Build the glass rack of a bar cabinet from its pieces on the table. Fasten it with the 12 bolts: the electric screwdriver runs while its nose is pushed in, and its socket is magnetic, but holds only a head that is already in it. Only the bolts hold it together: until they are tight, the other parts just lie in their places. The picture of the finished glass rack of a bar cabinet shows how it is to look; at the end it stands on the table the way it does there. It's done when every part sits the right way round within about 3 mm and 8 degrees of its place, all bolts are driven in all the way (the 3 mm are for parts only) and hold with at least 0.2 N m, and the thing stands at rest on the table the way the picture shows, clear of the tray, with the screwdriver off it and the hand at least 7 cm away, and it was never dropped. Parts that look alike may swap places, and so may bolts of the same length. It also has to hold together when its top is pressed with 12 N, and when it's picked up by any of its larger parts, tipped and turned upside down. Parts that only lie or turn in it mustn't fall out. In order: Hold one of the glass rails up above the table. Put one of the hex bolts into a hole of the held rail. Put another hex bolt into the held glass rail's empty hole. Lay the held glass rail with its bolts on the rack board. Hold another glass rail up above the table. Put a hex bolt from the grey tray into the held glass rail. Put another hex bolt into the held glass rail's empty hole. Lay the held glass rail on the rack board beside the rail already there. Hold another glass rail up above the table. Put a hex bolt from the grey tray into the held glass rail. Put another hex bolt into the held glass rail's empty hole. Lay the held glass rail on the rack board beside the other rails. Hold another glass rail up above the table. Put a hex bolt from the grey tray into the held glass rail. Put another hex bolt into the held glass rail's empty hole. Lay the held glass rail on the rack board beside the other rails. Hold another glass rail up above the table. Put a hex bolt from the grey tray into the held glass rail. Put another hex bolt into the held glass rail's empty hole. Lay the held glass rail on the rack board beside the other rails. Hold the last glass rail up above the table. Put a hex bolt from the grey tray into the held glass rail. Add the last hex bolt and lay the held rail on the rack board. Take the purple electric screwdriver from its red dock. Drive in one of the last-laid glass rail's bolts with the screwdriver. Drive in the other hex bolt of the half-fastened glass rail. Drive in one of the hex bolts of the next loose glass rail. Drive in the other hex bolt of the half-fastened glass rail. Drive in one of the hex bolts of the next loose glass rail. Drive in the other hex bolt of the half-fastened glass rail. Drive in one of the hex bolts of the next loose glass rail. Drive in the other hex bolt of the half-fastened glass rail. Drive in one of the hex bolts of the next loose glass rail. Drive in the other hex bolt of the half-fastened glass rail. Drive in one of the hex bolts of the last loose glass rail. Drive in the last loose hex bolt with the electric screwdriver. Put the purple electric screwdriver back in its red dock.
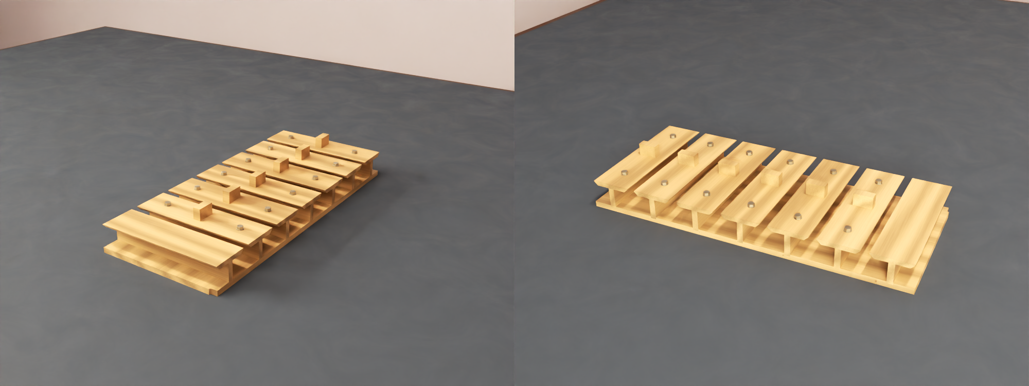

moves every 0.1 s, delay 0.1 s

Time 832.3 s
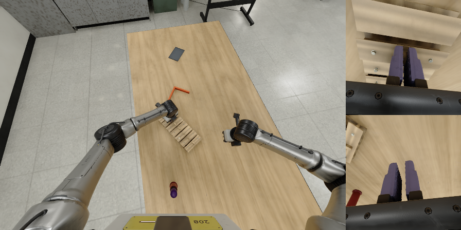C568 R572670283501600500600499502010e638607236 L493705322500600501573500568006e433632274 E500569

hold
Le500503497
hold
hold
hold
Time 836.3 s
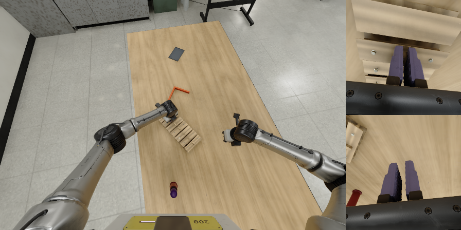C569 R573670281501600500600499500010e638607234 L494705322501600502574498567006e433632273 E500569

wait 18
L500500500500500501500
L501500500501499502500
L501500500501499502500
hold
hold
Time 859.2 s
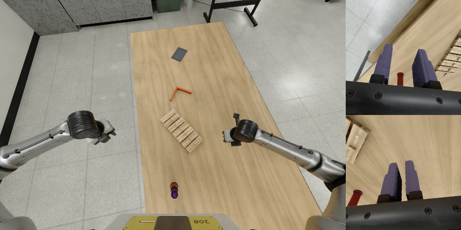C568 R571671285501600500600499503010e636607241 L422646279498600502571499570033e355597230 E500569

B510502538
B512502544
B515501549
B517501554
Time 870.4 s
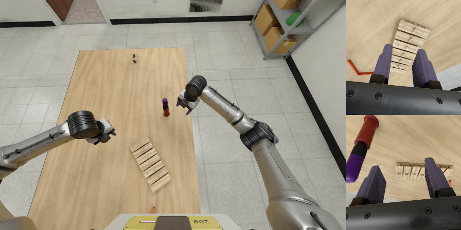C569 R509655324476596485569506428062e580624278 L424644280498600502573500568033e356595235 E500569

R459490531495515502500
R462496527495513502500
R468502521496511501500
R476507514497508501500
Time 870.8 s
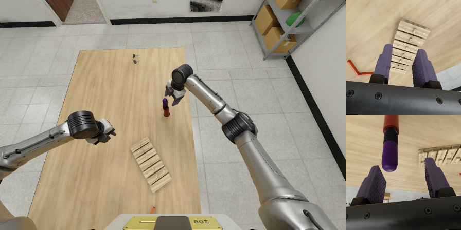C569 R493653335471594482554501416062e561619284 L424644280498600502573500568033e356595235 E500569

R484509507498504501500
R492510502
R497508499
R500505499
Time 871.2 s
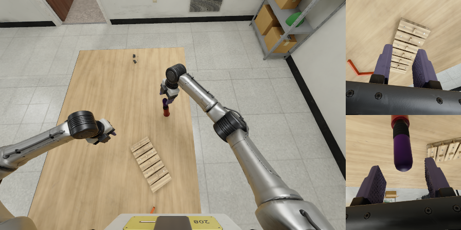C569 R488657337470593481551499414062e556619284 L424644280498600502573500568033e356595235 E500569

hold
hold
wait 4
R500500500500501500486
R499502500
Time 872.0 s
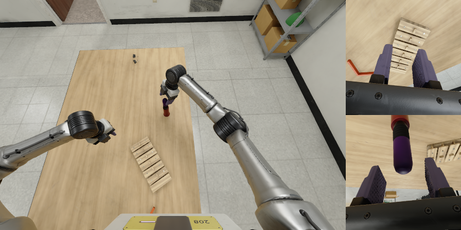C569 R488657337469593481551499414062e556619284 L424644280498600502573500568033e356595235 E500569

R498505499
R497510498
R496514498
R495517498
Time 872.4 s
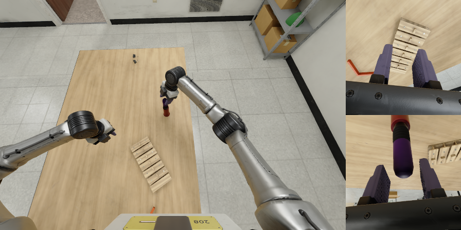C569 R487661336469593481550499414048e555620283 L424644280498600502573500568033e356595235 E500569

R494518498
R494516498
R495513498
R497509498
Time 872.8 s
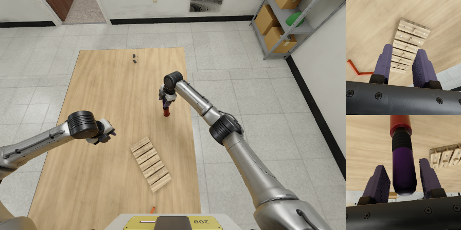C569 R485668336469593481551499414048e552622282 L424644280498600502573500568033e356595235 E500569

R498506498
hold
hold
R500499501500500500460
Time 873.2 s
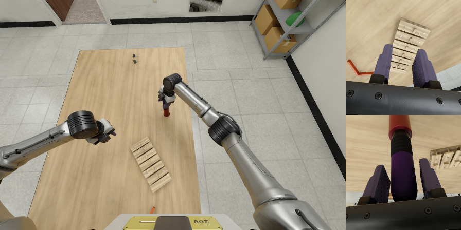C569 R484669335469593481550499414048e551623281 L424644280498600502573500568033e356595235 E500569

R500500501500500500460
R500500500500500500460
hold
R500500500500500500460
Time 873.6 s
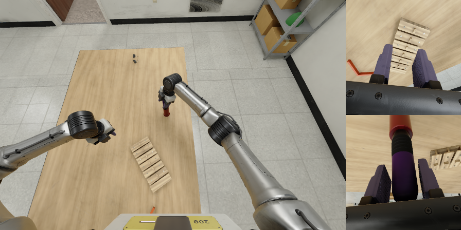C569 R484669335470593481550499414036e551623282 L424644280498600502573500568033e356595235 E500569

R500500500500500500465
hold
hold
hold
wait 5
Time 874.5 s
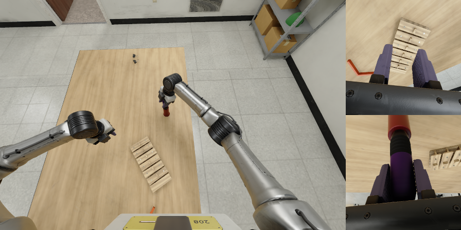C569 R484669335470593481550499414032e551622282 L424644280498600502573500568033e356595235 E500569

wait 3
R499496501
R499491500
R499484500e506495504
R501477500
R501469501
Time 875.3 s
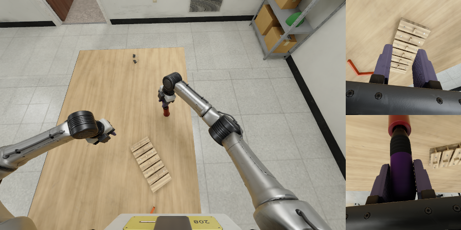C569 R484665335470593482550499414032e553621283 L424644280498600502573500568033e356595235 E500569

R500464501
R500461500
R501462500
R501461500
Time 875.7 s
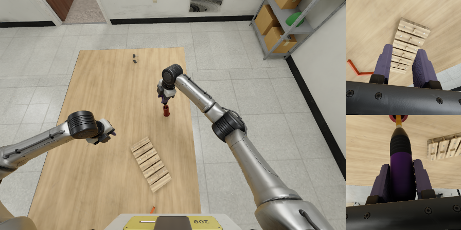C569 R484650335470593482550499414032e555617286 L424644280498600502573500568033e356595235 E500569

R500459500
R499462500
R499469501
R499477501
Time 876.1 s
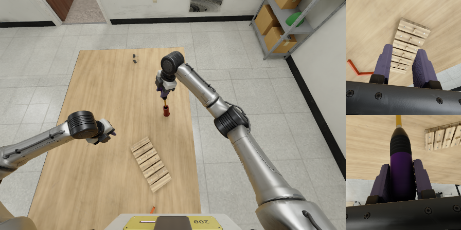C569 R484634335470593482550499414032e555612289 L424644280498600502573500568033e356595235 E500569

R499484501e501490505
R500491501
hold
R500499500
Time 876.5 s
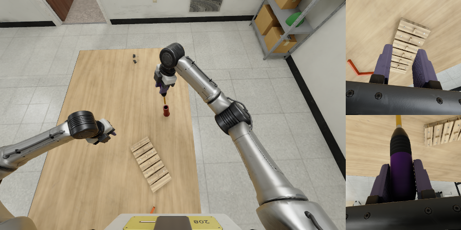C569 R484629335469593482550499414032e555609290 L424644280498600502573500568033e356595235 E500569

hold
hold
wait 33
B501500497
B502500492
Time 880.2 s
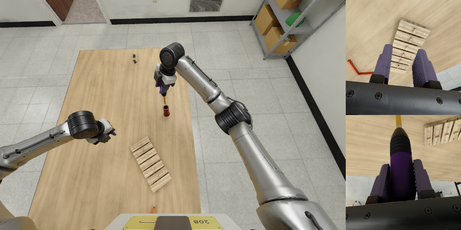C569 R484629335469593482550499414032e556609290 L425644280498600502573500568033e356595235 E500569

B503500485
B504500479
B506501472
B508501466
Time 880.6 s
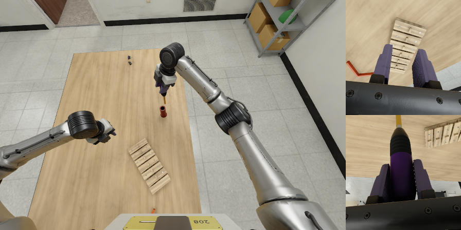C568 R488628337469593482548499412032e558608291 L427643284498600502575500566033e358595240 E500569

B510501460
B511501455
B513502449
B515503444
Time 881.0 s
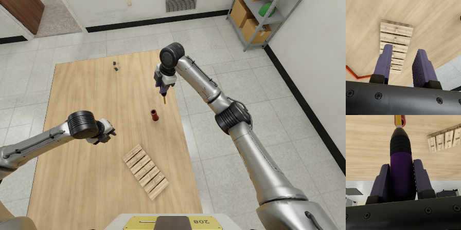C568 R490630339469593483547499412032e559611291 L428646286498600502576500565033e358597244 E500569

B516504439
B518505434
B519506430
B521508426
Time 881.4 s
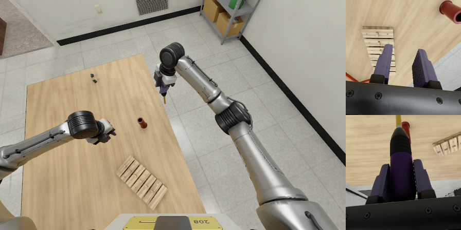C569 R487628337468593483545499411032e555609288 L424644286498600502577500563033e353595245 E500569

B522510423
B522512420
B522514418
B523516415
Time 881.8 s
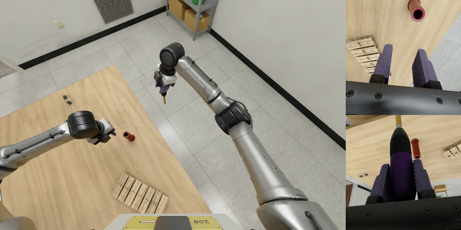C568 R493628339468593484545500410032e561609289 L430644288498600502578500563033e359595247 E500569

B523517413
B522519412
B521521412
B520523413
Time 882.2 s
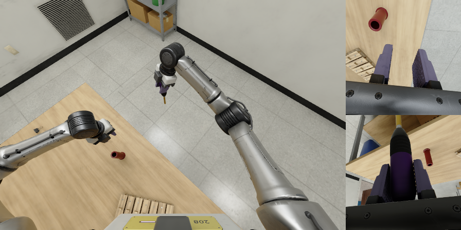C569 R492631337468593484544499410032e560611287 L429646287499600502578500562033e357598246 E500569

B518524413
B516524413
B514524415
B512524417
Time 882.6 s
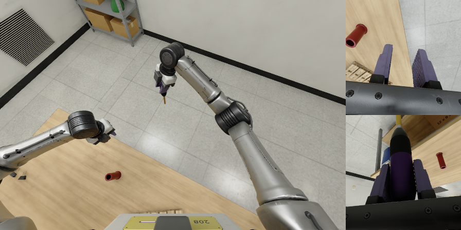C569 R493627336468593484544500410032e561608286 L430643286499600502578500562033e359594246 E500569

B510524419
B508524422
B506523425
B505521429
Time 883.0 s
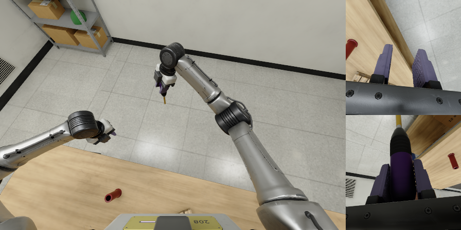C569 R492625334468593484545500411032e561606285 L429641284498600502577500563033e358592242 E500569

B504519433
B502517437
B501516442
B500514448
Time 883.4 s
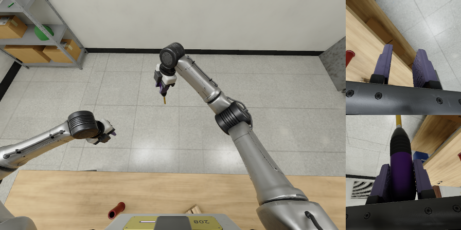C568 R486631338469593483546499411032e555611290 L424646287498600502576500564033e354597244 E500569

B499512453
B499510458
B500509464
B500507471
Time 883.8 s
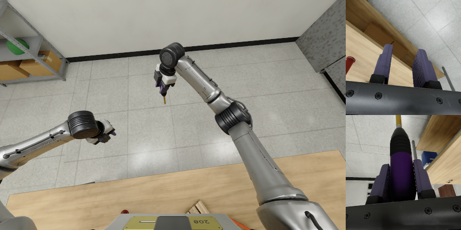C569 R492628334469593483547499412032e561609287 L430644282498600502576500565033e360595239 E500569

B499505477
B499504483
B500503490
B500501496
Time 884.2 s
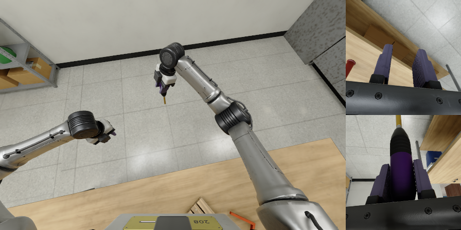C569 R485629336469593482548499413032e555609290 L424644282498600502575500566033e355596238 E500569

B499501496
B499502491
B500504483
B499505476
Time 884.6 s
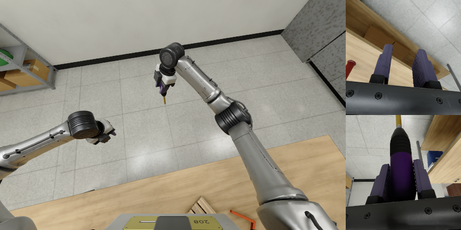C569 R486629336469593482548499412032e556609289 L425644283498600502575500566033e355596240 E500569

B498507470
B498509464
B497510458
B496512452
